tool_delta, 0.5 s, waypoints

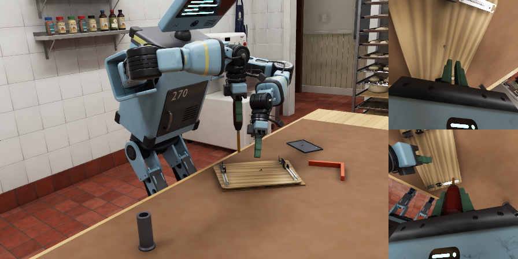R 131 329 1223, 1 100 1, 5 1 -100, 30. L 212 509 1319, -15 89 -43, 2 -44 -90, 8. Base. Camera 1352, -2 29 96, 100 6 0

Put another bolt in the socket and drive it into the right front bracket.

R500500499500500500470 L504497513540524449501 B500500500
